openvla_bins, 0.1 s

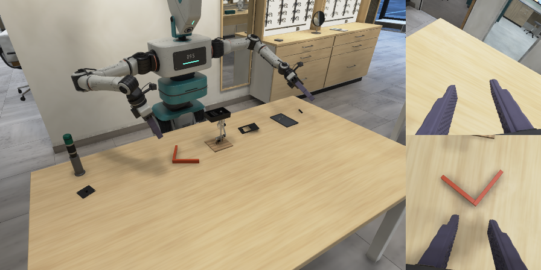R -204 -11 1155, 32 71 63, 49 45 -75, 47. L 611 -216 1466, 44 76 -49, -60 -16 -78, 53. Base. Camera 784, -3 -85 -53

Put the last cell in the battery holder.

128 128 128 128 128 128 93 129 127 129 124 125 118 105 128 128 128
